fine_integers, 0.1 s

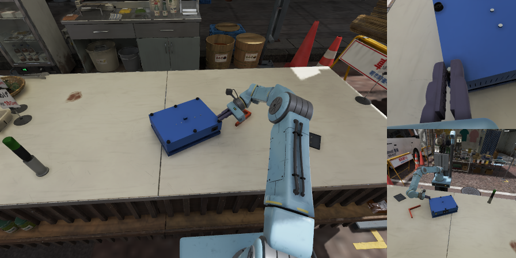R 661 16 113, -32 85 -41, 94 35 -1, 6. Base. Camera 20 180 701, 69 -4 -72, -6 -100 0
66068,1647,11338,-11935,-17044,-7630,601,0,0,0

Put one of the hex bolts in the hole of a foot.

66068,1647,11038,-11929,-17042,-7631,11,1,10,0
